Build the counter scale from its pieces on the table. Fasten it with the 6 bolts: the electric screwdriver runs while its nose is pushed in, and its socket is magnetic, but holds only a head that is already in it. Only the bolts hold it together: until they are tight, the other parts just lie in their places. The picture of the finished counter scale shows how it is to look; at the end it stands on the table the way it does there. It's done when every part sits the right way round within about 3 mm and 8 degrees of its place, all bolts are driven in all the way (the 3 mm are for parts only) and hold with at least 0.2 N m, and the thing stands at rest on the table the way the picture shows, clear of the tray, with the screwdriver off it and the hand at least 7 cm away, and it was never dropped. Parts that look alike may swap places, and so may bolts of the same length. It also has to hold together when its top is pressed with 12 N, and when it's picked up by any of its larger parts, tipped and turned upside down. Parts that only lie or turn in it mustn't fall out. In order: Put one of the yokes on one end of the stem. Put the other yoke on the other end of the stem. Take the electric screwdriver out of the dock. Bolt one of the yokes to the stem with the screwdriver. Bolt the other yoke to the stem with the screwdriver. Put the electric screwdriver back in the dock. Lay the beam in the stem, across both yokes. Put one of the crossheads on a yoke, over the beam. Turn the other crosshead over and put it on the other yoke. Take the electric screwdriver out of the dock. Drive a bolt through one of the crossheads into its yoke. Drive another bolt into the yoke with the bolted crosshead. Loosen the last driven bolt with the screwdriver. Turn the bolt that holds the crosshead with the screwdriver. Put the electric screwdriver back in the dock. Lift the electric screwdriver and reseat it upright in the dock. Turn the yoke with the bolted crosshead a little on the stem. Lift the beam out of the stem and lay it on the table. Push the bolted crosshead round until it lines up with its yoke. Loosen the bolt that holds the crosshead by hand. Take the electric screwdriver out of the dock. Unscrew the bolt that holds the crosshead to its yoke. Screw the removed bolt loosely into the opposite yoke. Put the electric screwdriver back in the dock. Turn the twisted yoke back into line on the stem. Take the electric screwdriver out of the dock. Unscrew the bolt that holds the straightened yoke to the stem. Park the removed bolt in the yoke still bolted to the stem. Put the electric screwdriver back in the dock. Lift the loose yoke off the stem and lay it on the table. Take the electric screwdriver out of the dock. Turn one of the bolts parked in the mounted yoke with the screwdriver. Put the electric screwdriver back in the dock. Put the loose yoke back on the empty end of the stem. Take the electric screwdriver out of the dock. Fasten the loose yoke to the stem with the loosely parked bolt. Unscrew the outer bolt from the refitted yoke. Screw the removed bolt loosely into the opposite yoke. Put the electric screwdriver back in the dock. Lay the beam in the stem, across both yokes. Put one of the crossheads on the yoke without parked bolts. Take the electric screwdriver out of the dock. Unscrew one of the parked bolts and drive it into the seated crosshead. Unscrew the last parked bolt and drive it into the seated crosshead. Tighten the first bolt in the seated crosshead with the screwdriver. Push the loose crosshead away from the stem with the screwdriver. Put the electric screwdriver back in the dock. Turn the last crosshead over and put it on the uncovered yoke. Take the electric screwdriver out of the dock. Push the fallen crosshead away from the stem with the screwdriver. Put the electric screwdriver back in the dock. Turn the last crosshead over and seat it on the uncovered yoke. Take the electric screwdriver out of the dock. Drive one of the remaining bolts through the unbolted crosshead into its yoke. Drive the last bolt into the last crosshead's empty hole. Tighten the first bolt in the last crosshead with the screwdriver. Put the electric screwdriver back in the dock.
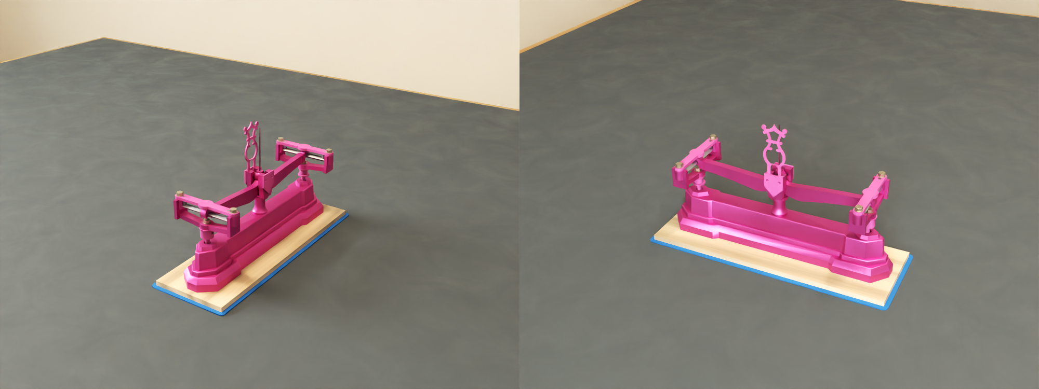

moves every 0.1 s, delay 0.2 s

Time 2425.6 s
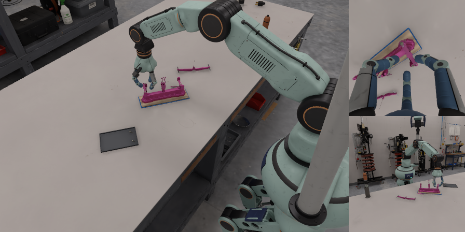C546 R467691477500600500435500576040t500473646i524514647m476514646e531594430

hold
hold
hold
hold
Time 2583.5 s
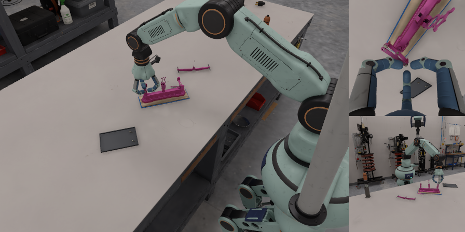C546 R466691464500600499538499408020t500482632i516509632m484509633e531587424

R499496500500530500500
R500498500500541500500
R500500500500546500500
R500500500500547500500
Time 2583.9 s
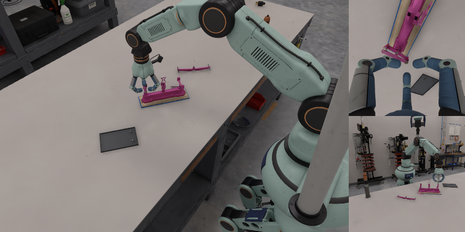C546 R465689465500600500512500401029t500477632i520511632m481511633e531587424

R500501500499547500500
R500501500499548500500
R500500500500548500500
R500500500500547500500
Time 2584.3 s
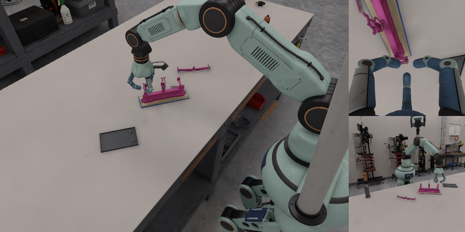C546 R465689465500600499437499422030t500477632i520511632m480511633e531587424

R500500500500547500500
R500500500500547500500
R500500499500547500500
R500500499500547500500
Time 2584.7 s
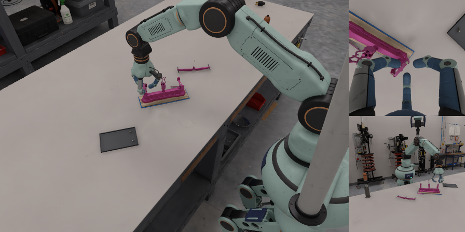C546 R465689465500600500401500484030t500477632i520511632m480511633e531586424

R500500500500539500500
R500500501500528500500
R500500501500516500500
hold
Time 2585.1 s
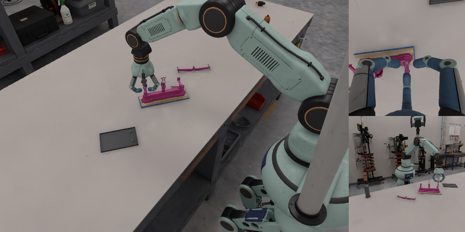C546 R465689464500600500411500545030t500477632i520511632m480511633e531586423

hold
hold
hold
hold
hold
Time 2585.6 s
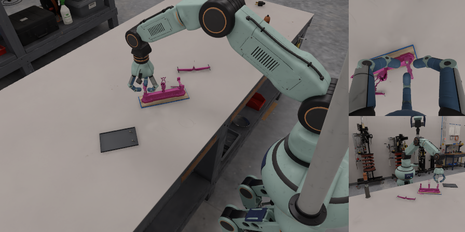C546 R465689465500600500415500553030t500477632i520511632m480511633e531586423

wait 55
R500501500500506500500t500502499i498499499m502499499
R500504499500515501500t500507497i492496495m508495495
R501506499499526501500t500511494i486492491m514492491
R501506500499538500500t500515491i481489485m519489485
R500505501500545500500t500515491i482489486m518490486
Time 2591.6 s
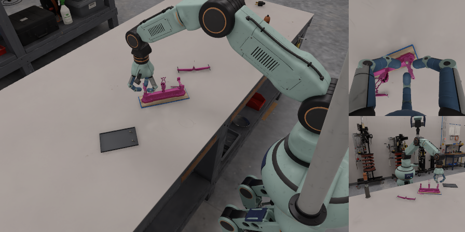C546 R465690464499600500425499566020t500482630i515509630m485509630e531587424

R500502500500547500500t500511496i488493493m512493493
R500500500500548500500t500508498i489494495m511495494
R500500500500548500500t500493506i507504507m494505507
R500500500500547500500t500493506i507504506
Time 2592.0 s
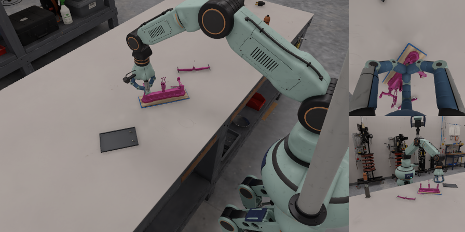C546 R466692464500600500483500599000t500492627i506503626m493503626e531587424

R500500500500547500500
R500500500500546500500
R500500500500547500500t500499500
R500500500500547500500
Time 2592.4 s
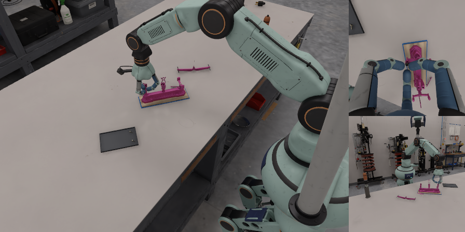C546 R466692465500600500552500585013t500485633i512507632m488507632e530588424

R500500500500547500500
R500500500500542500500
R500500500500532500500
R500500500500520500500
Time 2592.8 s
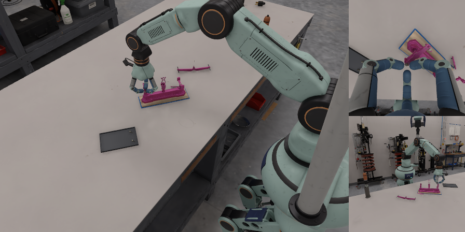C546 R466692465500600500595500530014t500485632i513507632m487508632e530588424

hold
R500500499500502500500
hold
R500500500
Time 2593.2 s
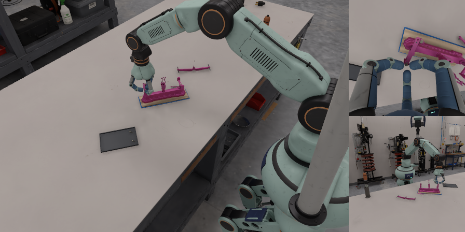C546 R466692465501600500600499506014t500485632i513507632m487508632e530588424

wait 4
R500501500
R500502500
R500502501
R500502501
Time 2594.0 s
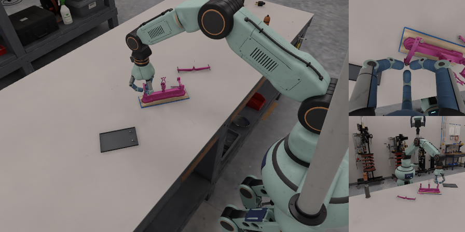C546 R466692464501600500600499506014t500485632i513507632m487508632e530588424

R500502500
hold
hold
hold
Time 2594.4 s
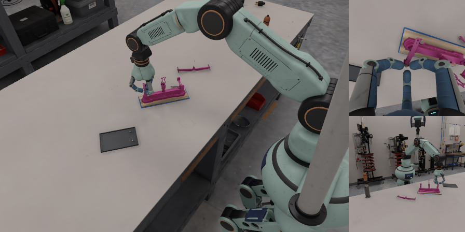C546 R466693465500600500600500506014t500485632i513507632m487508632e530589424

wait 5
Rt500501500i499500500m500499500
Rt500503499i496498498m503498498
Rt500505497i494496496m506496496
Rt500505497i493496496m507496496
Rt500503499i497498499m503498499
Rt500503500i497498499m503498499
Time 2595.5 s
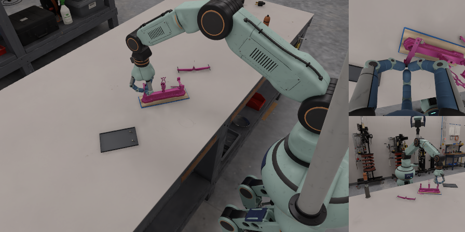C546 R466693465500600500600500506003t500489630i508504629m492504629e530589424

Rt500502500i497499499m504498499
Rt500503499i496498498m504498498
Rt500502500i497499499m503499499
Rt500503499i495498498m504498498
R500501500m505498497
Rt500503498i495498497m505497497
Ri494498497m506497497
Rt500503498
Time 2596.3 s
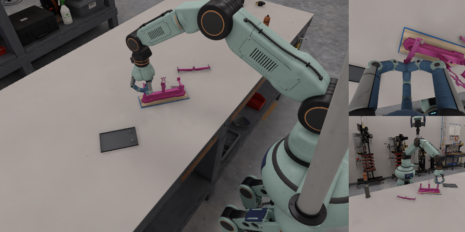C546 R466693465500600500600500506000t500492631i507503631m493504631e530589424

Rt500504498
hold
hold
Ri494498496
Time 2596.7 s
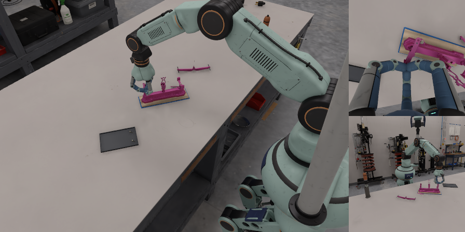C546 R466693465500600500600500506000t500492631i507503631m493503631e530589424

R500501500
R500502500
R500503500
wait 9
R500503500500495500500
R500503500500485500500
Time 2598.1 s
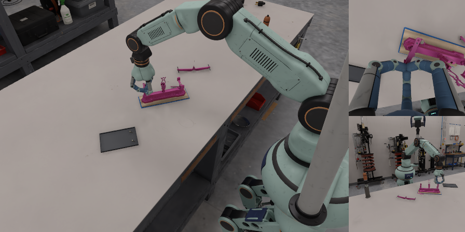C546 R465693465500600500600500506000t500492631i507503631m493503631e530589424

R500503500500472500500
R500503500500458500500
R500503500500448500500
R500503500500445500500
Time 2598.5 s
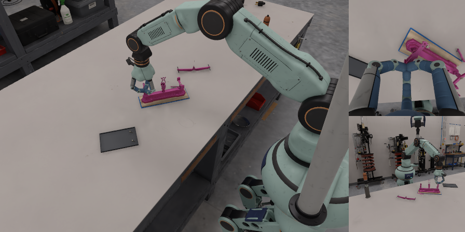C546 R465693465500600500589500545000t500492631i507503631m493503631e530588424

R500503500500444500500
R500503500500444500500
R500503500500444500500
R500503500500444500500
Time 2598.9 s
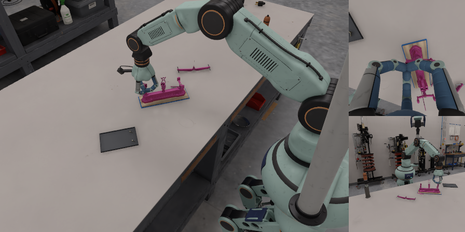C546 R465693465499600500526500596000t500492631i507503631m493503631e530588424

R501503500501444500500
R501503500501444500500
R500503500500444499500
R500503500500445499500
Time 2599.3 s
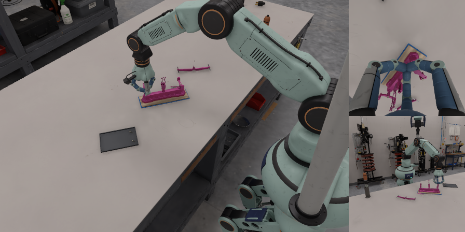C546 R465693465499600500454499589000t500492631i507503631m493503631e530588424

R500503500500444500500
R500503500500445500500
R500503500500445499500
R500503500500444499500
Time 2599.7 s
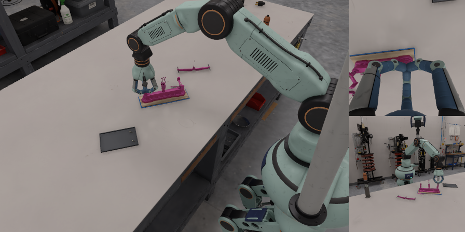C546 R465693465499600499401499515000t500492631i507502631m493503631e530588424

R500503499500444500500
R500503499500444500500
R500503500500445500500
R499503500500444500500
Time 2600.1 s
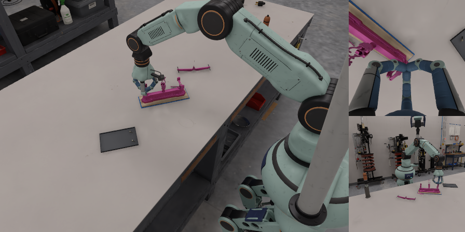C546 R466693465500600499417499444000t500492631i507502631m493503631e530589424

R500503500501444500500
R500503499501445500500
R500503499500449500500
R500502499500459499500
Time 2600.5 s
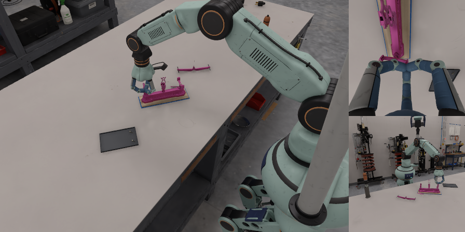C546 R465693465500600500496500400000t500492631i507502631m493503631e530589424

R500502499500473499500
R500502499500486500500
hold
R500503500
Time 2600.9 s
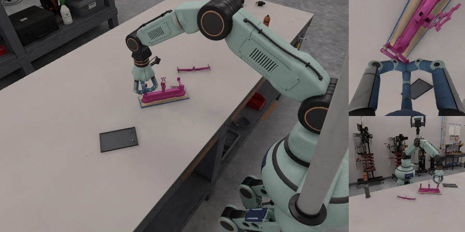C546 R465693465500600500539500408000t500492631i507502631m493503631e530589424

hold
hold
hold
hold
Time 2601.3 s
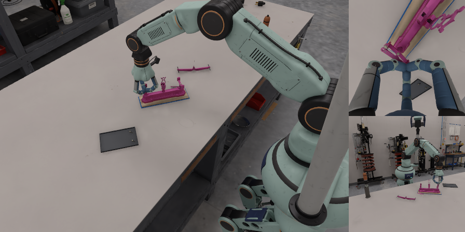C546 R465693465500600500540500408000t500492631i507502631m493503631e530589424

Ri494499497
R500502500t500500499i498501499m502500499
Rt500495501i503504501m496503501
Rt500493501i506505502m494504502
Rm493504502
Rm494504503
R500500500t500498501m498501501
R500499500
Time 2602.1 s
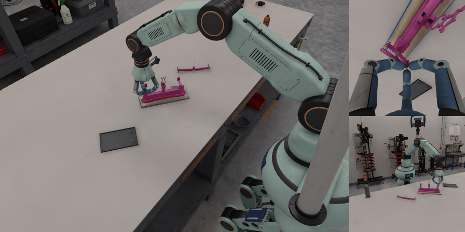C546 R465694465500600500540500408013t500486632i512507632m487507632e530589424

R500498500
R500497500
R500497500
R500497500
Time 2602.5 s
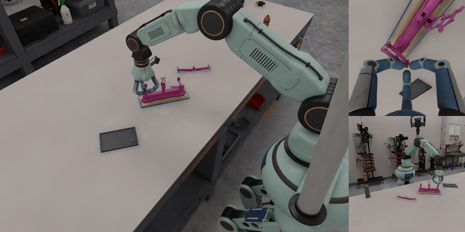C546 R465693465500600500540500408014t500485633i513507633m487508633e530589424

R500497500
hold
hold
hold
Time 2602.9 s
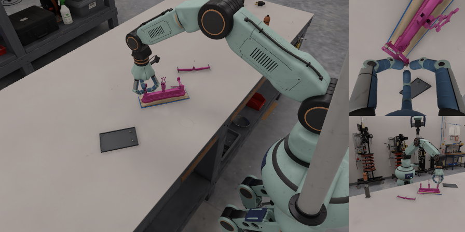C546 R465692465500600500540500408014t500485633i513507633m487508633e530588424

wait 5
R500500500500504500500
R500500500500513500500
R500500500500524500500
R500500500500537500500
R500500500500544500500
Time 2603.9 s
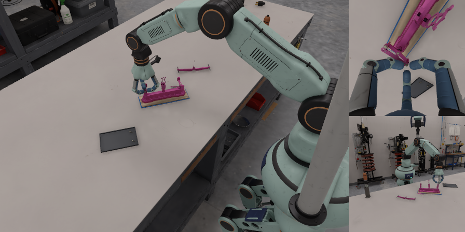C546 R465692465500600500527500404014t500485633i513507633m487508633e530588424

R500500500500547500500
R500500501500548500500
R500500500499547500500
R500500500499547500500
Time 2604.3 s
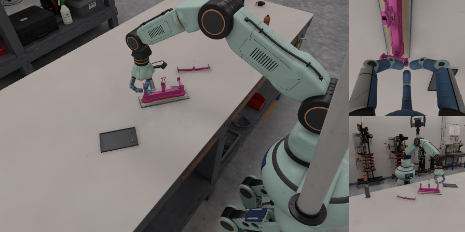C546 R465692465500600500461500408014t500485633i513507633m487508633e530588424

R500500500500547500500
R500501500500548500500
R500500500500547500500
R500500500500547500500
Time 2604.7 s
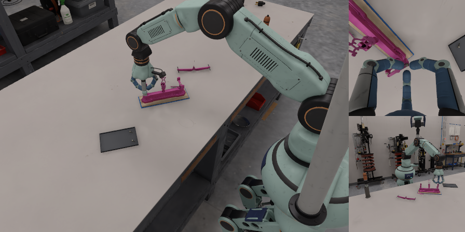C546 R465692465500600499414500449014t500485633i513507633m487508633e530588424

R500500499500547500500
R500500500500547500500
R500500500500547500500
R500501500500547501500
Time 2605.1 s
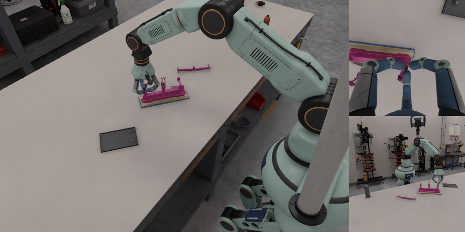C546 R465692465500600500404500528014t500485633i513507633m487508633e530588424

R500500500500547501500
R500500500499547500500
R500500500499547500500
R500500500500548500500
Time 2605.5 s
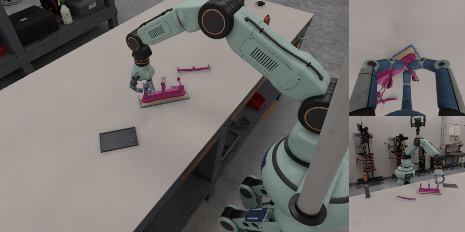C546 R465692465500600500446500584014t500485633i513507633m487508633e530588424

R500500500500547500500
R500500500500547500500
R500500500500548500500
R500500500500547500500
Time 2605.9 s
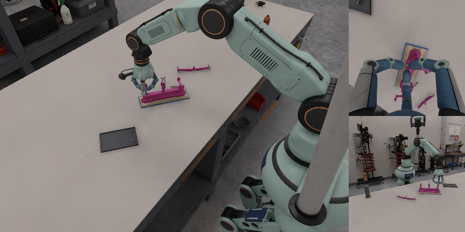C546 R465692465500600500515500599014t500485633i513507633m487508633e530588424

R500500500500546500500
R500500500500547500500
R500500500500547500500
R500500500500544500500
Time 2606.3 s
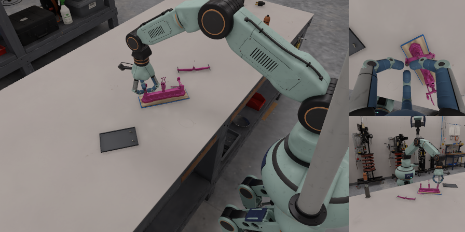C546 R465692465500600500577500564014t500485633i513507633m487508633e530588424

R500500500500534500500
R500500500500522500500
R500501500500511500500
hold
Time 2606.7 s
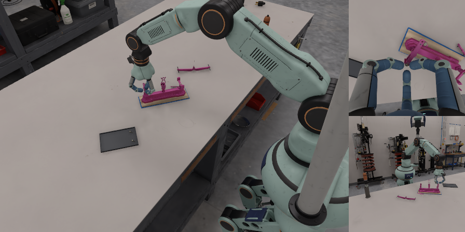C546 R465692465500600500599500511014t500485633i513507633m487508633e530588424

R500500500
hold
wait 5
R500501500
R500502500
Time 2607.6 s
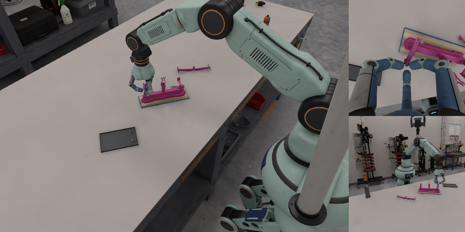C546 R465692465500600500600500505014t500485633i513507633m487508633e530588424

R500502500
R500502500
hold
hold
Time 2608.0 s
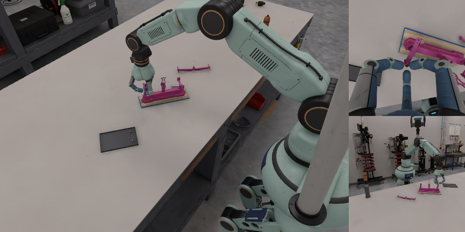C546 R465693465500600500600500505014t500485633i513507633m487508633e530588424

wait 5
Rt500503500i498499500m503499500
Rt500502499i497498498m503499498
Rt500504497i494497496m506497496
Rt500505497i493496495m507496495
Rt500503499i496498498m504498498
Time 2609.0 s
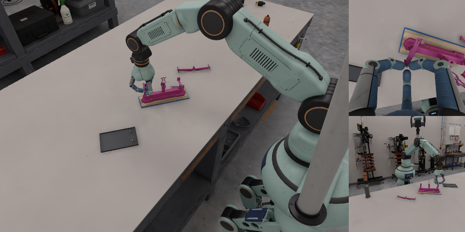C546 R465693465500600500600500505008t500487631i510506631m490506631e530589424

Rt500502500i497498499m503498499
Rt500502500i497499499m503498499
Rt500503499i496498498m504498498
Rt500502500i497499499m503499499
Rt500502499i496499498m504498498
Rt500503499i495498498
Rm505498497
hold
Rt500503498i495498497m505497497
Ri494498497
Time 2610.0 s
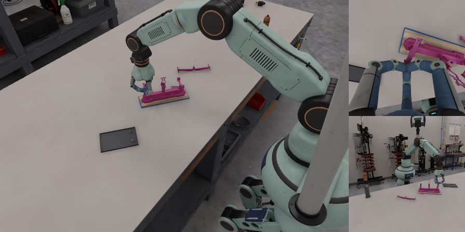C546 R465693465500600500600500505000t500492631i507503631m493504631e530589424

hold
Rt500504498m506497497
R500501500
hold
R500502500i494498496m506497496
R500503500
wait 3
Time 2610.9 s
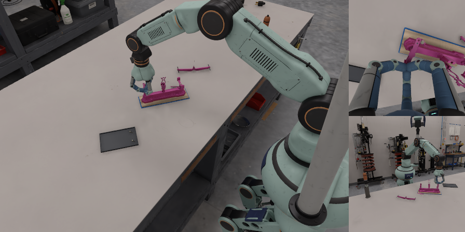C546 R465693465500600500600500505000t500492631i507503631m493504631e530589424

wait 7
R500503500500498500500
R500503500500487500500
R501503500500474500500
R501503500500460500500
R501503500500449500500
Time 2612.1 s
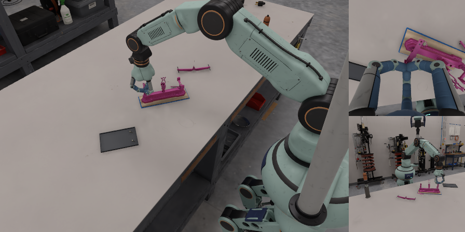C546 R465693465500600500597500525000t500492631i507503631m493504631e530588424

R500503500500445499500
R500503500500444499500
R500503500500444500500
R500503500500445500500
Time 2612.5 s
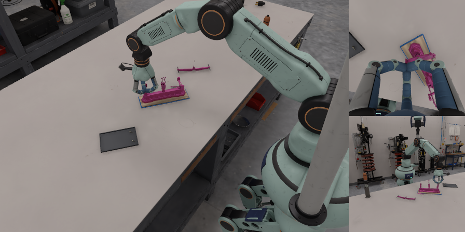C546 R465693465500600500550500587000t500492631i507503631m493504631e530589424

R500503500500444500500
R500503500500444500500
R500503500500445500500
R500502500500445500500
